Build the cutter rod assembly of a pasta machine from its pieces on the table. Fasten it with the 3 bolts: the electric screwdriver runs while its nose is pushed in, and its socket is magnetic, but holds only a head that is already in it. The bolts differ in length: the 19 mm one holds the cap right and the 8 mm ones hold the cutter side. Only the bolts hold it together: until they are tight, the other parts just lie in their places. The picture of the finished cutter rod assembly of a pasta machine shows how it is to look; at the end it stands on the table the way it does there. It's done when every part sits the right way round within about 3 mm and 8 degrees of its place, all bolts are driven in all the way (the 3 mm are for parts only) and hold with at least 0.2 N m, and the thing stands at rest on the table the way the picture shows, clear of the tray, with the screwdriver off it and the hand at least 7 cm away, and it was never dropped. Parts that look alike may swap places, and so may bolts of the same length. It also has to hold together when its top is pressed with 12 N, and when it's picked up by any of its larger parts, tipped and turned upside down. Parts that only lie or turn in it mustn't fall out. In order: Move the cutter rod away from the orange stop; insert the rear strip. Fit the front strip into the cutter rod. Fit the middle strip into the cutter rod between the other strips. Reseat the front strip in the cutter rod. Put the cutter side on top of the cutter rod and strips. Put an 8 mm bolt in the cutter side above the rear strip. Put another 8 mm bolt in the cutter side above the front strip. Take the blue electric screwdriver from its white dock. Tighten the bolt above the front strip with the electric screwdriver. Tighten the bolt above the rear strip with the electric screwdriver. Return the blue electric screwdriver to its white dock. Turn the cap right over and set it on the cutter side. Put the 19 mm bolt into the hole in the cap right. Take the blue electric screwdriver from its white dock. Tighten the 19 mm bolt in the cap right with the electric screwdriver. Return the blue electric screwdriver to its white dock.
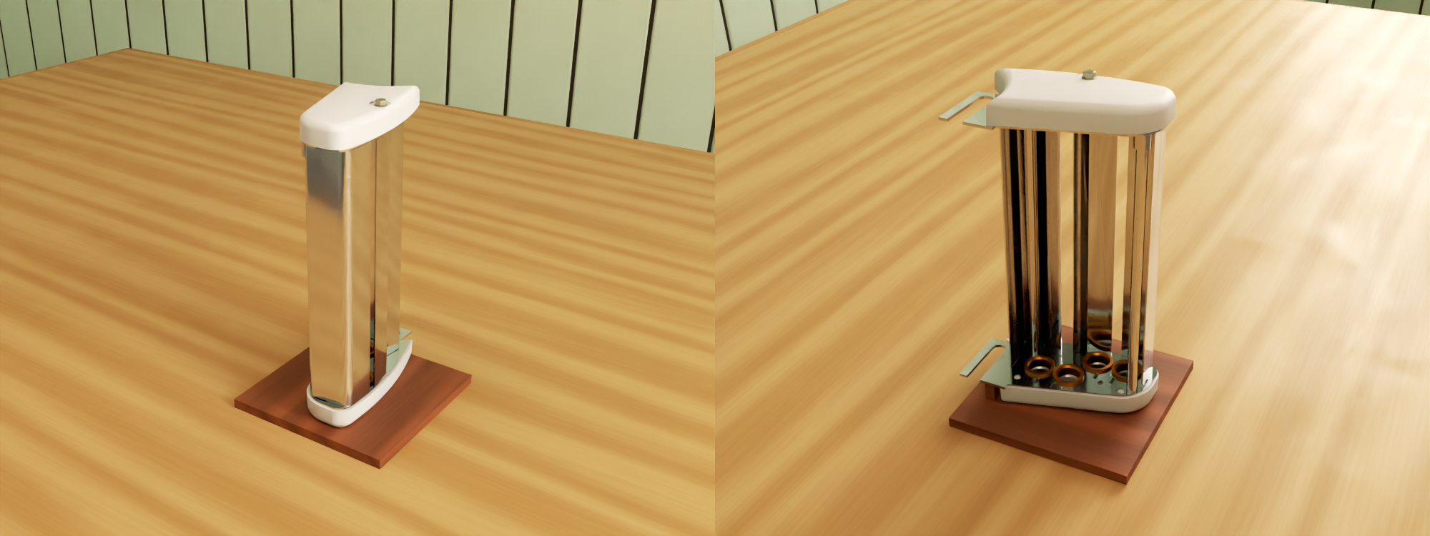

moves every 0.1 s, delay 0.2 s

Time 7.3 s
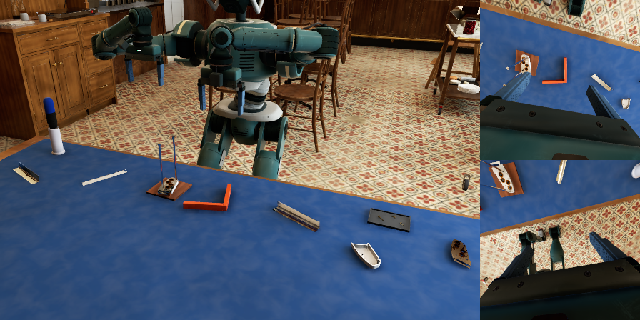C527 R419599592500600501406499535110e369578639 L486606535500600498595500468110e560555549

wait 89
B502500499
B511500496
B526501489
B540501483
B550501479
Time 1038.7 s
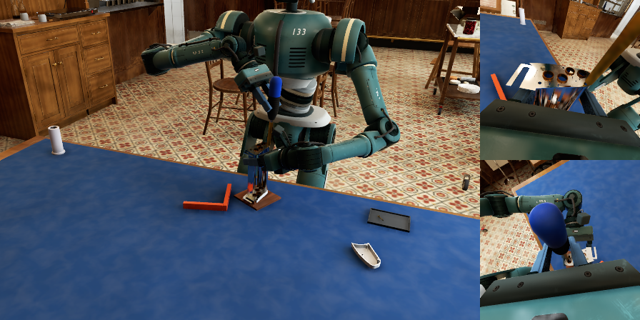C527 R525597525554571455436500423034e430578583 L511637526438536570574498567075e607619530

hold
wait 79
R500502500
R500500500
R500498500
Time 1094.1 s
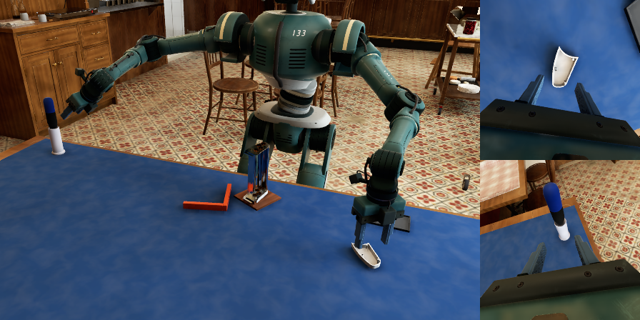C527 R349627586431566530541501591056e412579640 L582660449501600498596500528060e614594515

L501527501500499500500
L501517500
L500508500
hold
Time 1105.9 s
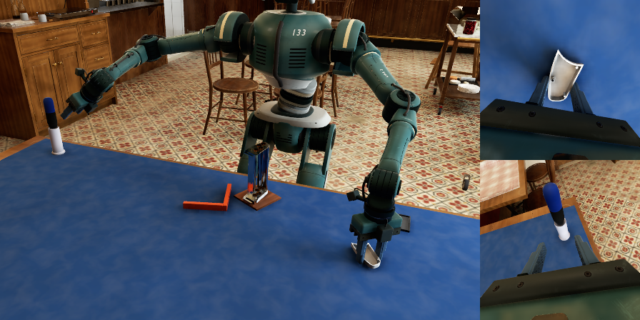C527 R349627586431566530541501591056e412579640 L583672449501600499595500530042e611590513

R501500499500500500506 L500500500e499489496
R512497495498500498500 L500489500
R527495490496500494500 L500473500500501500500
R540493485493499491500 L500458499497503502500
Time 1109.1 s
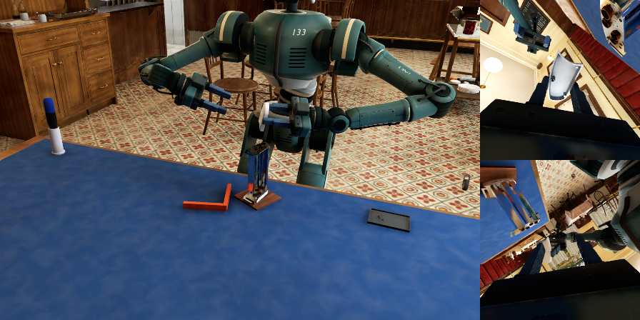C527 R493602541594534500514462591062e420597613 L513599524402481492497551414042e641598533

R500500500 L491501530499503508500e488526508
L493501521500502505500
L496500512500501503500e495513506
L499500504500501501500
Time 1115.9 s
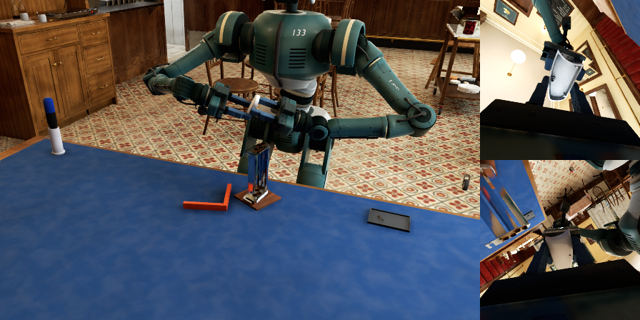C527 R509607542595531499514463592044e424602609 L508600540406465498484548414042e636609536

R500500500500500500490
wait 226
L500500500500500500516
hold
hold
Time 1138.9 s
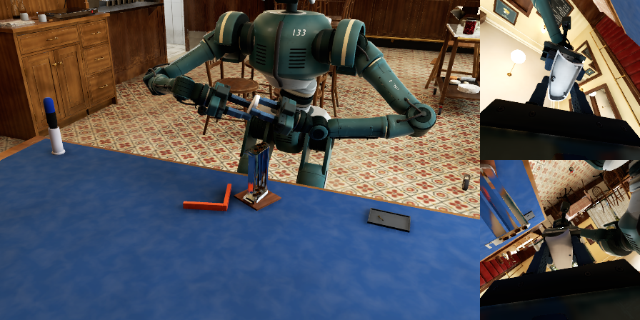C527 R509607542595531499513463592044e424602609 L508600540406465498484548414045e636609537

hold
R500500500
L507503500
L518507500
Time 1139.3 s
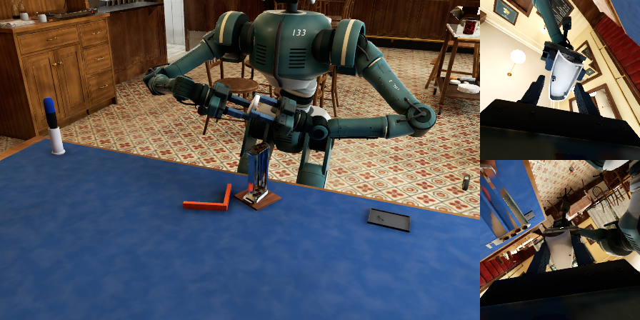C527 R509607542595531499513463592044e424602609 L508600540406465498484549414058e636609537

L529511500
L536513501
L539514501
L540514500
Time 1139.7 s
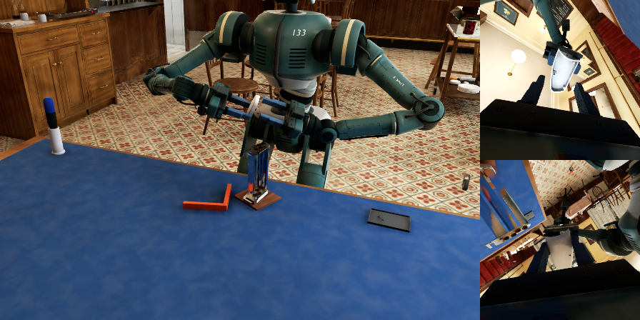C527 R509607542595531499513463592044e424602609 L521604540406465498484549414058e644601539

L524513487503499497500
L499511467508496492500
L481508454512494489500
L478508450515494488500
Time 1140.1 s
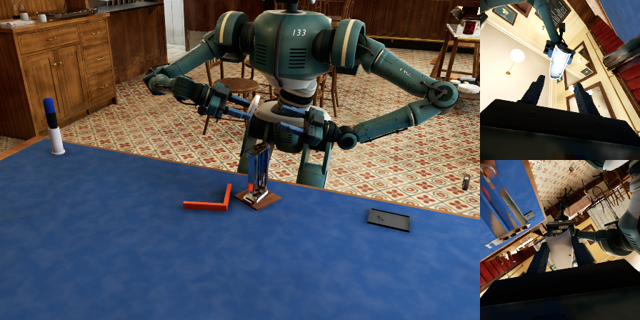C527 R509607542595531499513463592044e424602609 L528609534405471494489554416058e651593541

R500500496496497503500 L480507449518494488500
R500501491490492508500 L483506449521493488500
R500502487486487512500 L484507451525494487500
R500503486483484515500 L486509456528495487540
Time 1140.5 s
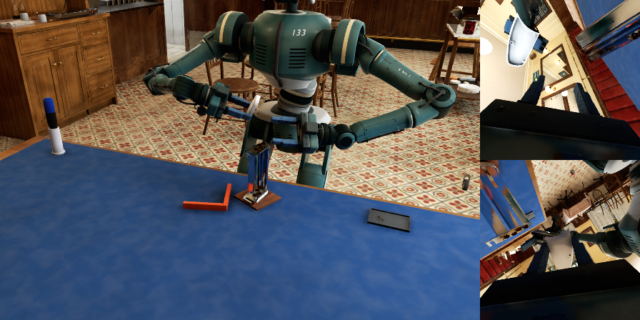C527 R509607540593536502510470595044e425601606 L520612512402491480507574433058e646595536

R500503487482482517500 L489510463529496488540
R499503488482481517500 L492511471530497489539
R498504488483481517500 L495513479530499489500
R497505488483481518500 L497516486530500490500
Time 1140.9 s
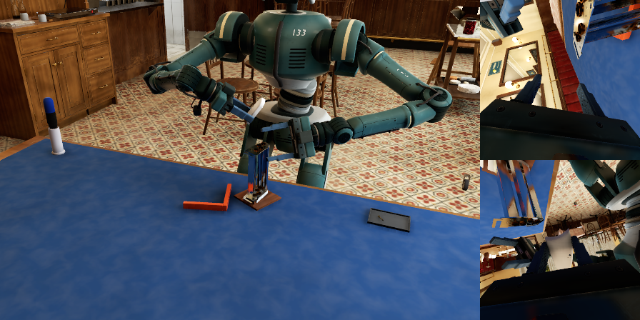C527 R509608534580559512488495599044e429595592 L515616497404517476524592471079e640594530

R497505489484481519500 L498516493530501490500
R497505489485481519500 L499516499529502490500
R496506489485481519500 L501515503529502490500
R496508489486480519500 L502515507529503490500
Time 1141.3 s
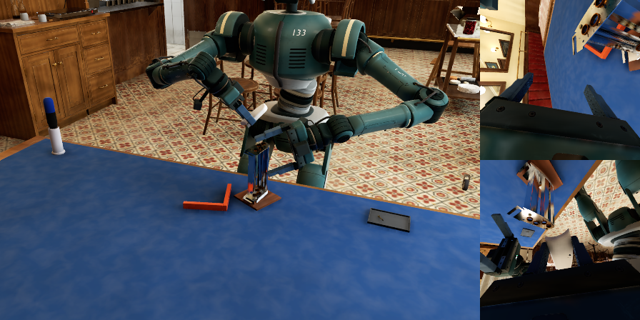C527 R508610530556581515459511590044e435587580 L514623493408539491538592512100e635594526

R495510490487481520500 L503514510529503489500
R495512491488482520500 L504512512529504489500
R495512494489483519500 L506510514529505489500
R496512497491485517500 L508508516529505490500
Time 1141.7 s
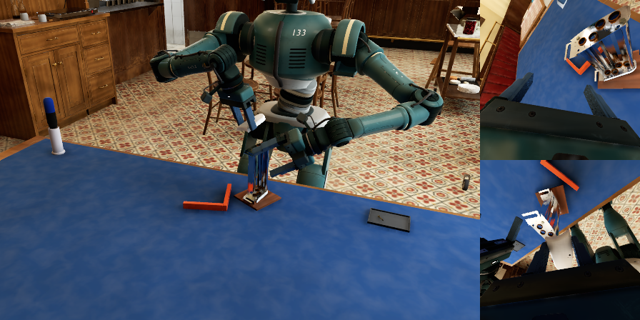C527 R507614526526596510431511572044e440580573 L515629497416551516552571547100e629594522

R497511498493488514500 L510505516529505490500
R497510499495491511500 L511502516529506489500
R498507499497495507500 L512498515528506490500
R499503500499498503500 L513494513528506490500
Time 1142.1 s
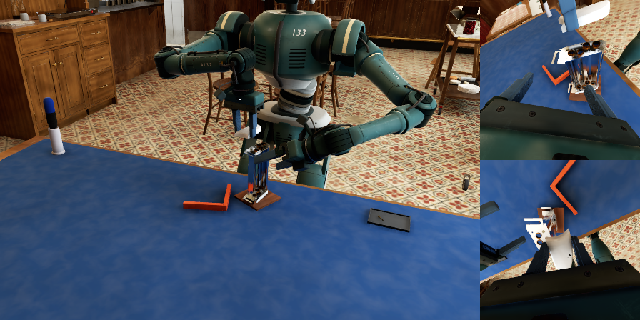C527 R506619525503600502418502557044e443576570 L519631505426550545565536567100e624595520

L512493511525506491500
L508494510520506493500
L502501510512504496500e491501497
L495508511
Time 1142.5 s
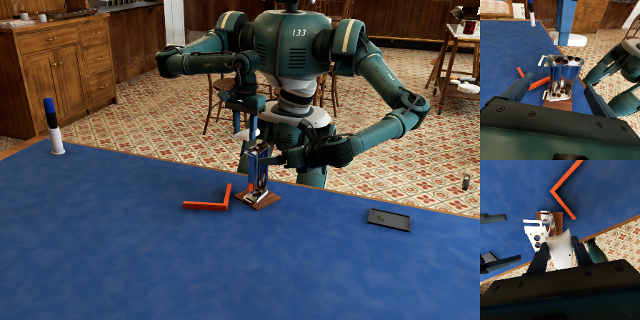C527 R505620525501600501417500555044e444576569 L524628510436538567573503568100e619596518

L493509508501500500500
hold
hold
hold
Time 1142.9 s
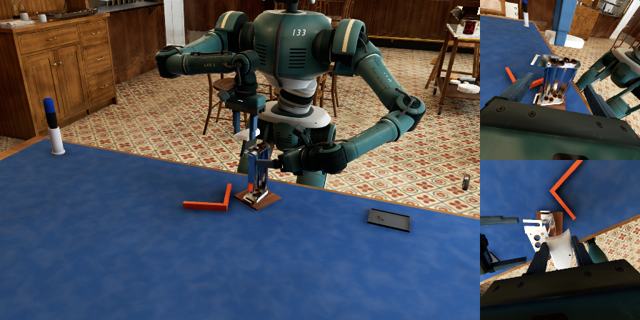C527 R505620525501600501417500555044e444576569 L522631513438535570574498567100e617597518

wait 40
R501500499
R506501495
R511501489500499500500
R513501485
R513501485
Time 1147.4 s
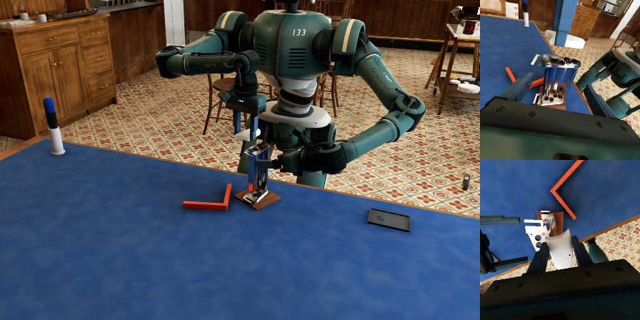C527 R507620523501600501417500555044e447576568 L522631513438535570574499567100e617597518

R512505487500499500500
R510509489
R506511493
R502510498e501501500
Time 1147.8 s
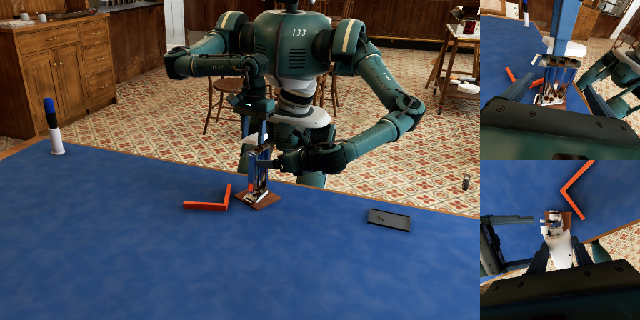C527 R512621517501600501416500554044e453577564 L522631513438535570574499567100e617597518

R500506500
hold
hold
hold
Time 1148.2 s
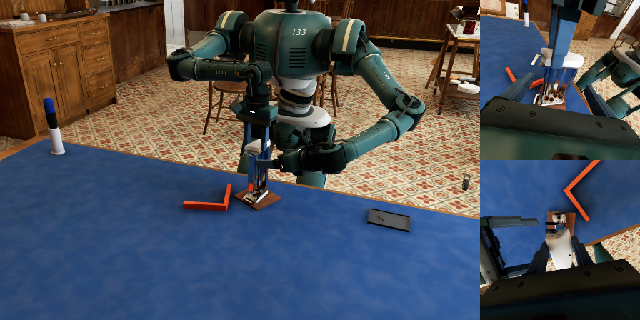C527 R513625516501600501416500554044e454577564 L522631513438535570574499567100e617597518

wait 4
R500501500
hold
R500502500
R500502500
R500502500
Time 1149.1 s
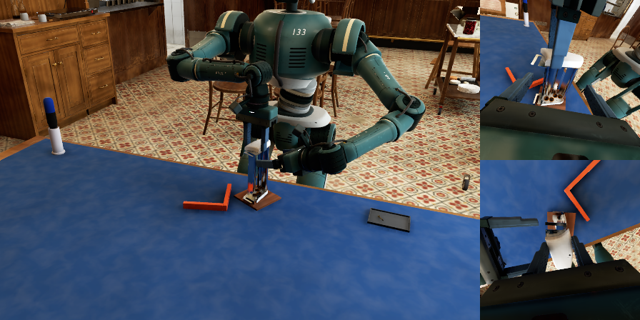C527 R513625516501600501416500554044e454577564 L522631513438535570574499567100e617597518

R500502500
hold
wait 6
Re503518502
hold
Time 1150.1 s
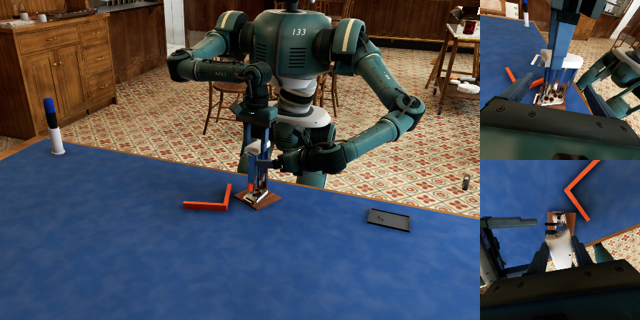C527 R513625516501600501416500554044e454578564 L522631513438535570574499567100e617597518

hold
hold
R501502500499500500507
hold
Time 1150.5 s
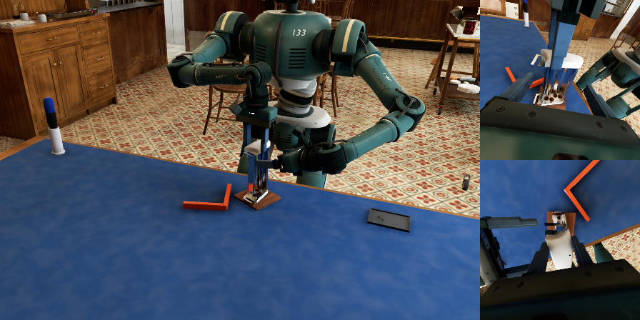C527 R513625516501600501416500554044e455582564 L522631513438535570574499567100e617597518

R500501500
hold
hold
R500501499500500500507
hold
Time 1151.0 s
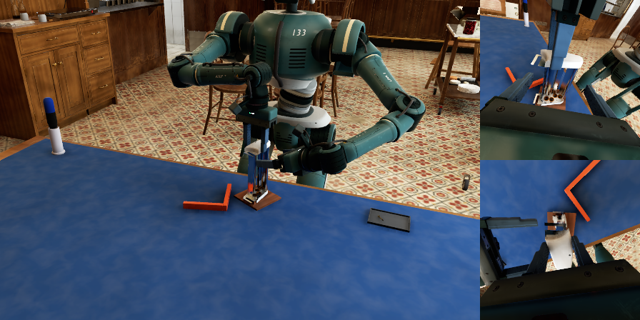C527 R513626516501600501416500554044e454582564 L522631513438535570574499567100e617597518

R501502499
hold
R501501499
hold
R502501500
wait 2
R501502501
R501501501
R501501501
hold
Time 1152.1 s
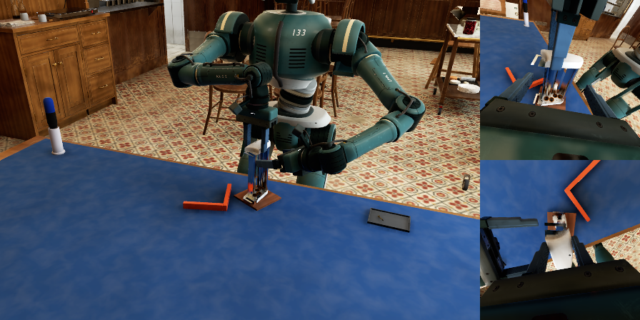C527 R513626516501600500416500554044e454582564 L522631513438535570574499567100e617597518

R500501500
R500502500500500500500
R501502500499500501500
R501501500499501502500
hold
R501502500499502501500
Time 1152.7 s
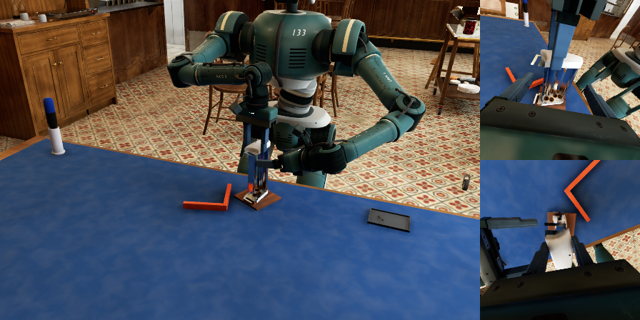C527 R513626516500600499416500554045e455582564 L522631513438535570574499567100e617597518

hold
R501501500
R501501500500499500500
R501501500500498500500
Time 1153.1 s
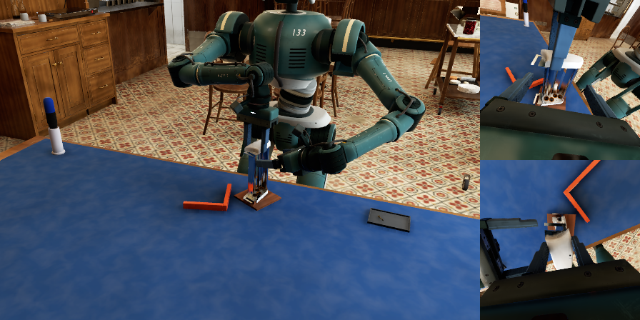C527 R513626516498600498417499556045e455582564 L522631513438535570574499567100e617597518

R500502500500498500500
R500501500500497500500
hold
R500502499500499500500
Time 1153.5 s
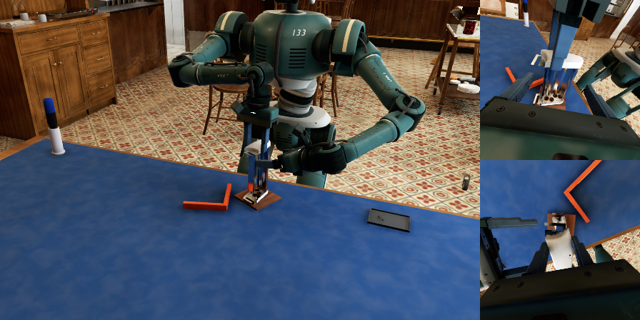C527 R513626516498600498416499554045e455582564 L522631513438535570574499567100e617597518

R500502500500500500500
R501502500500501500500
hold
hold
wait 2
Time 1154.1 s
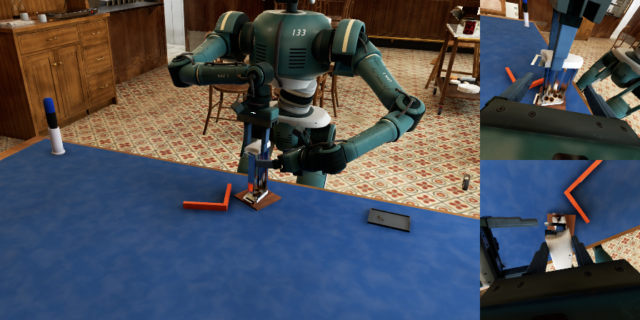C527 R513626516498600498416499554044e455582564 L522631513438535570574499567100e617597518

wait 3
Re526559509
hold
R498503501
hold
hold
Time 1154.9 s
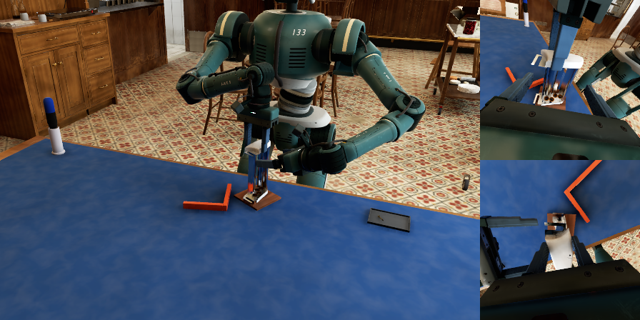C527 R514626516498600499416499554044e461596566 L522631513438535570574499567100e617597518

hold
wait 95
R500501500500500500515 L502500498499500500460
L511497489497500499460
R500500500 L523495482495500497460
